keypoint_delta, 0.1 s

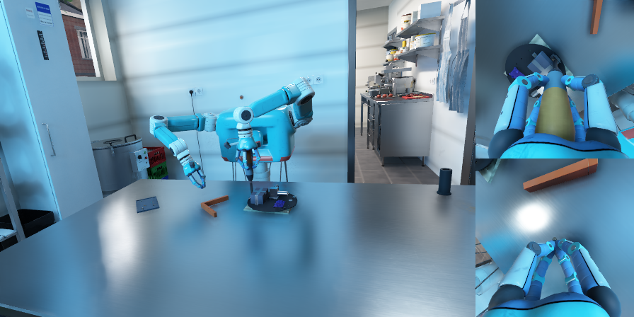R -208 431 1245, 45 88 -18, -80 48 36, 0, tips 0 -5 123, 5 0 123, 0 6 123, -6 0 124. L 18 320 1120, 3 100 -2, -95 3 32, 27, tips 0 22 122, 20 0 122, 0 -18 122, -19 0 123. Base. Camera 483, -2 24 97, 100 9 0

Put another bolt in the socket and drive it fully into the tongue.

R538503507516490503514492490t500514492i480500486m500478485r523500485 L499504500515500497488500506t502468477i457503458m509535473r534505477 B500500500
